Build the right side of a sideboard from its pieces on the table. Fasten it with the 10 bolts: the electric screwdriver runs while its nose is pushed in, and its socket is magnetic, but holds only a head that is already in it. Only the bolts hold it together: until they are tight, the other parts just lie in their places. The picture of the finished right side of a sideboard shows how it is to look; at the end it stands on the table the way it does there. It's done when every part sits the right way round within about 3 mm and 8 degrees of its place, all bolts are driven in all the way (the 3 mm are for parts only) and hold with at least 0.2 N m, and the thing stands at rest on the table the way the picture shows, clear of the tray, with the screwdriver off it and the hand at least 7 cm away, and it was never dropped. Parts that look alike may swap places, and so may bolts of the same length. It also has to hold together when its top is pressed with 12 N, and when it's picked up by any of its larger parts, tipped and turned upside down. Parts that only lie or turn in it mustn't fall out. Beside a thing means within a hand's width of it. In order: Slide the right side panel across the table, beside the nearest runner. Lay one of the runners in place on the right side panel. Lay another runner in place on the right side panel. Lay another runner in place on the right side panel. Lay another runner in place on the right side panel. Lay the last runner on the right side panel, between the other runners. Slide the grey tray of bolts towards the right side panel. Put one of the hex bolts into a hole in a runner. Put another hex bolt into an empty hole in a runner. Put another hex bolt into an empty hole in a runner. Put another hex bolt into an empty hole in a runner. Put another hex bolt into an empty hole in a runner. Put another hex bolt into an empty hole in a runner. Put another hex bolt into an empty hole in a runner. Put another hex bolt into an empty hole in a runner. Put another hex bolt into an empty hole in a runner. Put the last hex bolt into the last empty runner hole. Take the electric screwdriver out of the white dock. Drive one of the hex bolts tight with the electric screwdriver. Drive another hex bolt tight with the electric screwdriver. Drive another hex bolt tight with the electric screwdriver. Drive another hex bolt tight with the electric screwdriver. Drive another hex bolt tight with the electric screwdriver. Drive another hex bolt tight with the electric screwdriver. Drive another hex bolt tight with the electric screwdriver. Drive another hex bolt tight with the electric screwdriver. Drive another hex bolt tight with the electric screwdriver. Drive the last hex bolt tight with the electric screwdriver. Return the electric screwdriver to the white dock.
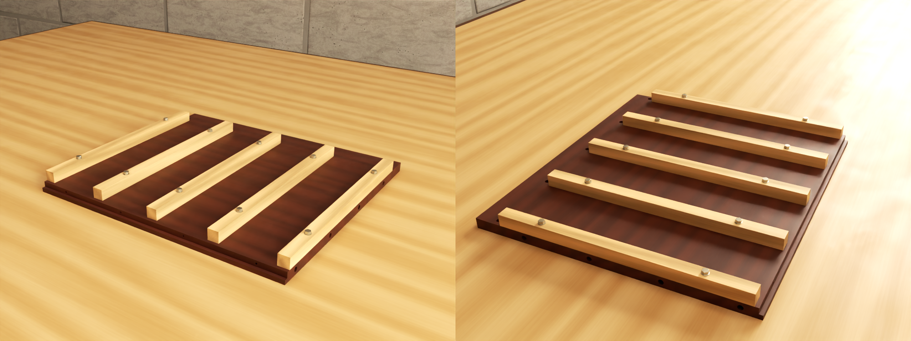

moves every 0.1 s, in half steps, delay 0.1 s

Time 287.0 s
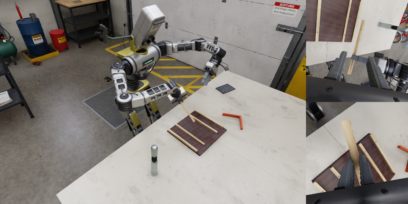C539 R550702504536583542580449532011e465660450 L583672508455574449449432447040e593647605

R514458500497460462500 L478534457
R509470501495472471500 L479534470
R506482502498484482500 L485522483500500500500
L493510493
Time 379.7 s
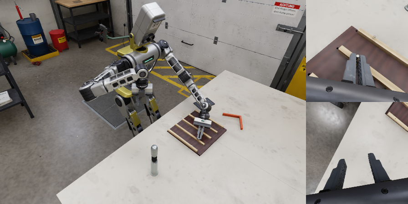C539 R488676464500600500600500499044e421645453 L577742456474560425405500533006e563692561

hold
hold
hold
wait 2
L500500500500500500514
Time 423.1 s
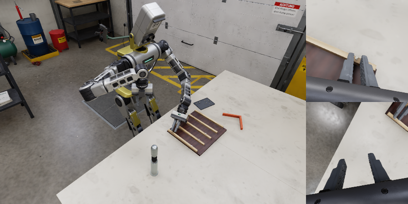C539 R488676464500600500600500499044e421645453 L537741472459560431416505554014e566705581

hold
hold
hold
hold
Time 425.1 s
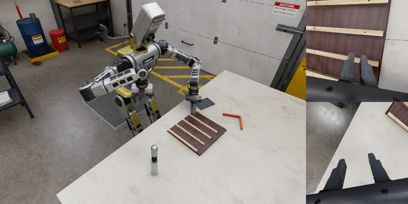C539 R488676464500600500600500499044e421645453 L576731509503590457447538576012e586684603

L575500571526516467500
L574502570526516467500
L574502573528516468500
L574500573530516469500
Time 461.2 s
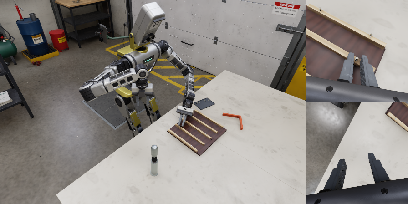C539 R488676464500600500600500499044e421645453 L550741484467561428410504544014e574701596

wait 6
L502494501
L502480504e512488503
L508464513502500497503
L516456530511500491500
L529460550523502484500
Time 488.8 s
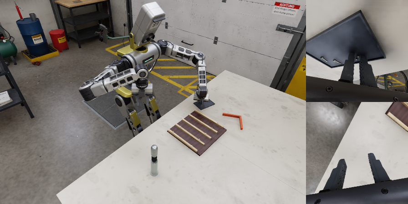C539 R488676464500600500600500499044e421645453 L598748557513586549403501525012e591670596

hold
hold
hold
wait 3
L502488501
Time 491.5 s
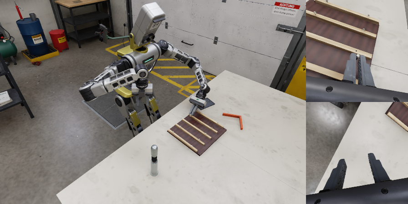C539 R488676464500600500600500499044e421645453 L569735504451560437422501562006e585687608

hold
hold
hold
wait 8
L496500492
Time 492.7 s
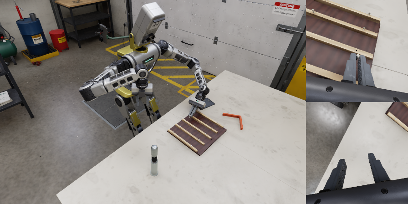C539 R488676464500600500600500499044e421645453 L569736504451560437421501562006e585687608

L489502483
L483506475
L481508471
L484512477
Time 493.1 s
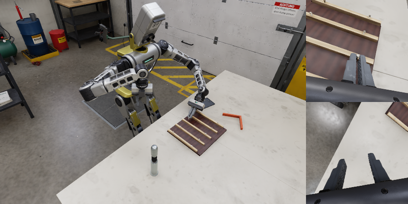C539 R488676464500600500600500499044e421645453 L566737500451560437422501562006e584688605

L491514489
L495512497
hold
hold
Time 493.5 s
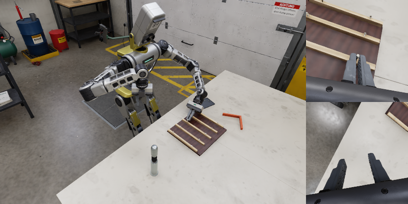C539 R488676464500600500600500499044e421645453 L564740497451560437421501562006e583690602

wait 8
L500504500
L500506500
hold
L500502500
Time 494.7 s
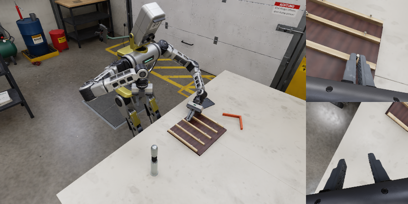C539 R488676464500600500600500499044e421645453 L564741497451560437421501562006e583690602

L500502500
L500504500
L498504499
L500504500
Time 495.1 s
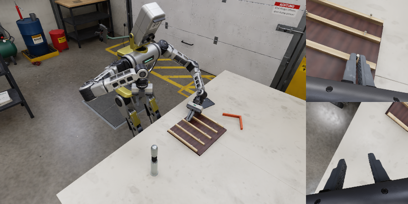C539 R488676464500600500600500499044e421645453 L564741497451560437421501562006e583690601

L500504500
hold
hold
hold
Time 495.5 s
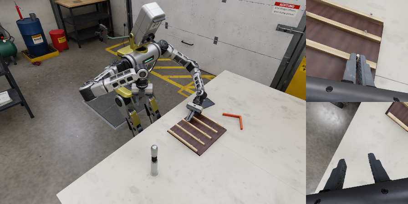C539 R488676464500600500600500499044e421645453 L564742497451560437421501562006e583691601

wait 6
L500500500500500500514
L500500500500500500508
hold
hold
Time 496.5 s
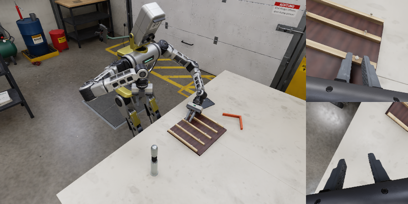C539 R488676464500600500600500499044e421645453 L564742497451560437421501562020e583691601

hold
hold
L500498500
L500496500
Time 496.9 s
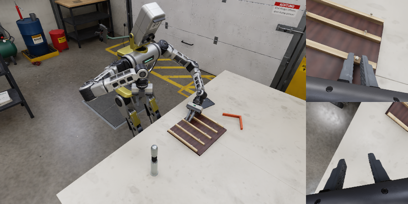C539 R488676464500600500600500499044e421645453 L564742497451560437421501562014e583691601

L500496500
hold
hold
hold
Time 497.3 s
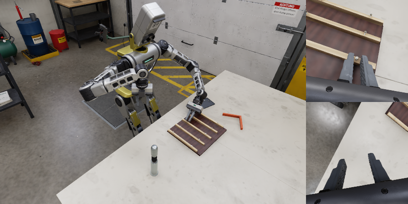C539 R488676464500600500600500499044e421645453 L564741497451560437421501562014e583690601

hold
hold
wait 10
L500498500
L502484504
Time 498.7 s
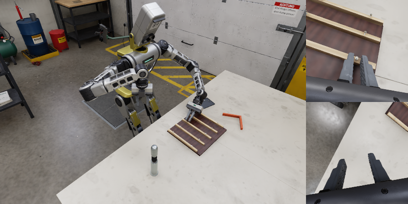C539 R488676464500600500600500499044e421645453 L564741497451560437421501562014e583690601

L506468509500500500503
L518458524511496502500
L530456541526494508500
L544472560546488511495
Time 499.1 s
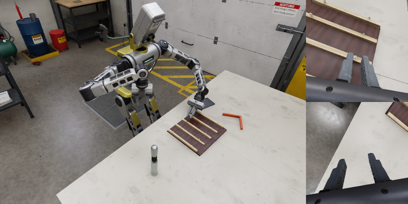C539 R488676464500600500600500499044e421645453 L568733502451565441420494559017e587684605

L552494577563482510500
L559504585569478507500e521442502
L562506587569476505500
L562504587568472499500
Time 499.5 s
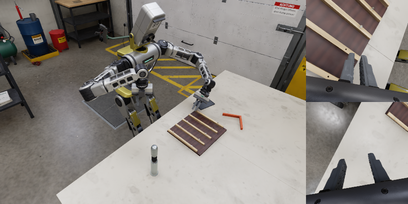C539 R488676464500600500600500499044e421645453 L580732520454584470413465535012e591672606

L564502588568470495500
L566500589568470492500
L568500590567470486500
L568500590564468480500
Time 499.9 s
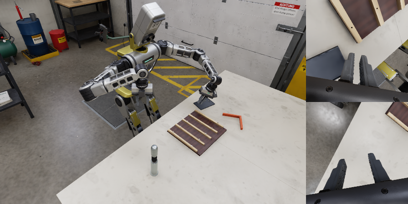C539 R488676464500600500600500499044e421645453 L592732537461592500408461499012e592666605

L565500586563468474500
L561504581560468470500
L556512575557470468500
L542528559540480476500
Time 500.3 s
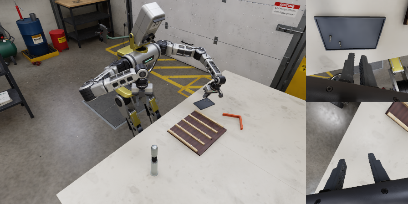C539 R488676464500600500600500499044e421645453 L606732556474590534408488463012e593662601

L527542539520492487500
L512544522508498496500
L502538508
L497522501
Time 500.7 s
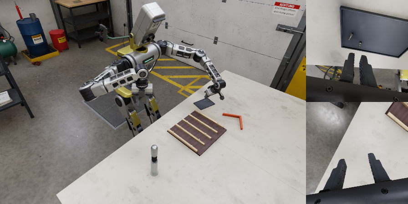C539 R488676464500600500600500499044e421645453 L611741564479586546410501456012e592666598

L498508499
hold
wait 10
L500504500500496500500
L497514501500490500500
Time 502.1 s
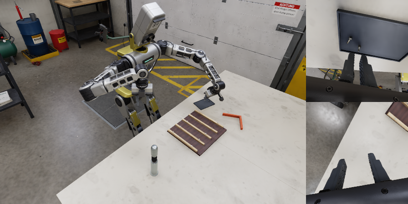C539 R488676464500600500600500499044e421645453 L611742564479587546410501457012e592666598

L496520499500488500500
L498520499
L501516498
L503512499
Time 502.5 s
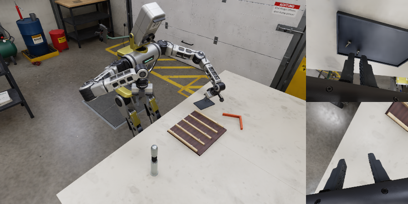C539 R488676464500600500600500499044e421645453 L610746564476586544413501451012e591669597

L502510501
L500508500
L498506499
hold
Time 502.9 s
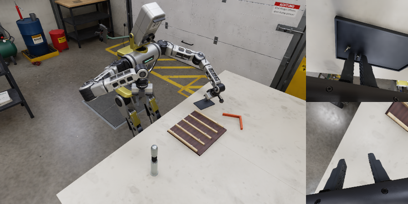C539 R488676464500600500600500499044e421645453 L610748564476586544413501451012e591670596

hold
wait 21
L500504500500500500488
hold
hold
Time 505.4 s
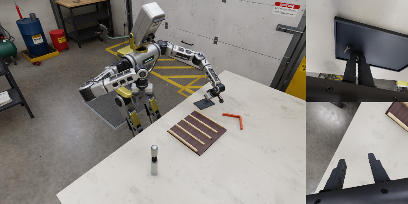C539 R488676464500600500600500499044e421645453 L610748563476586544413501451006e591670596

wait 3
L500496500
L500480500
L499458497e508470513
L492440490496502502500
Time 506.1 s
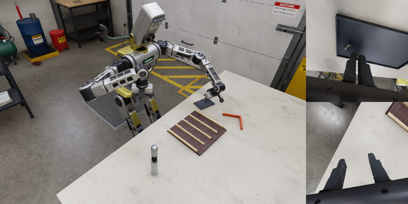C539 R488676464500600500600500499044e421645453 L610745563477587544413501451006e591669596

L484442477482508510500
L477460463459518518500
L468480450443528525500
L462492441435532522500
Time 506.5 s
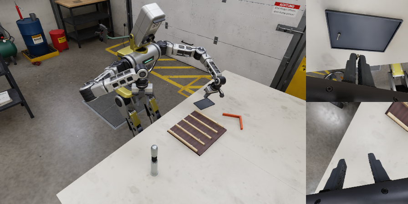C539 R488676464500600500600500499044e421646453 L607735557472592528409484462006e593662603

L459494435431532517500
L458490434430532511500
L458488436431532507500
L458490436430530501500
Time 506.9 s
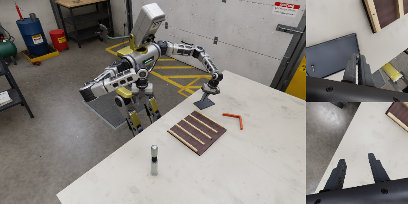C539 R488676464500600500600500499044e421646453 L597733541463591483407464505006e592666617

L461490436428528496500
L464488438428526489500
L466490442429524484500
L469496449431522481500
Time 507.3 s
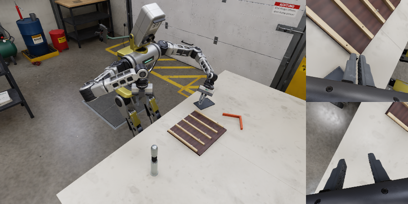C539 R488676464500600500600500499044e421646453 L589730529462578450409479536006e590670623

L470506454442516483500
L473520458464508489500
L477528463484502495500
L485530476494500498500
